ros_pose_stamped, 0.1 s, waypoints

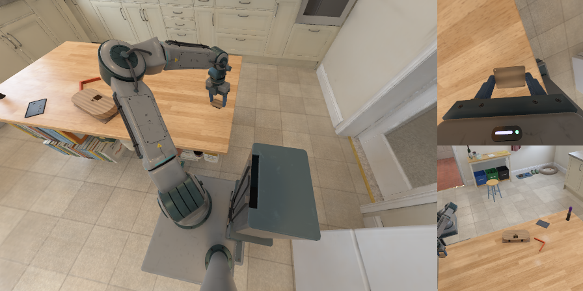R 44 -515 131, 0 0 -100, -94 35 0, 67. Base. Head -80 58. Camera -65 82 667, 9 -52 -85, -99 -17 0
pose: {position: {x: 0.0440, y: -0.5153, z: 0.1312}, orientation: {x: 0.569, y: -0.822, z: 0.001, w: 0.002}}
gripper: {position: 0.0666}
base: {forward: 0.0000, left: 0.0000, turn_left: 0.000}
head: {pan: -1.397, tilt: 1.014}

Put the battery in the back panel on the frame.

pose: {position: {x: 0.0444, y: -0.5156, z: 0.1309}, orientation: {x: 0.572, y: -0.820, z: 0.002, w: 0.002}}
gripper: {position: 0.0628}
base: {forward: 0.0166, left: 0.0000, turn_left: -0.001}
head: {pan: -1.395, tilt: 1.014}
